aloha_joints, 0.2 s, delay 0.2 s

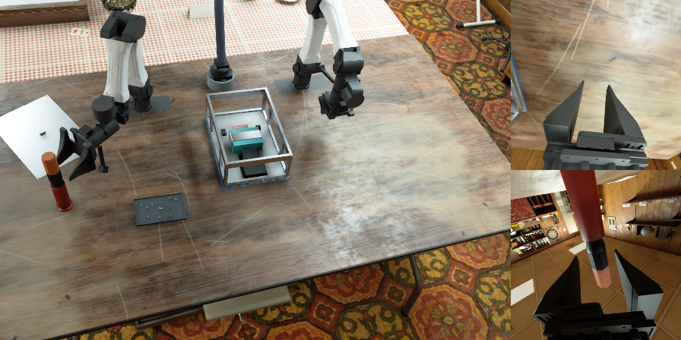R joints -28 4 149 -64 115 0, 409 -562 890, 61 -79 0, 79 61 1, 62. L joints 0 2 111 68 90 0, 292 299 846, 0 0 -100, 0 100 0, 39. Camera 1401 -410 2071, -58 25 -78, 29 95 9
[0.004, 0.028, 1.937, 1.180, 1.572, 0.002, 0.53, -0.480, 0.076, 2.608, -1.110, 2.003, 0.007, 0.83]

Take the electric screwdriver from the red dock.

[0.004, 0.027, 1.937, 1.180, 1.572, 0.002, 0.53, -0.512, 0.157, 2.507, -1.091, 1.967, 0.007, 0.83]
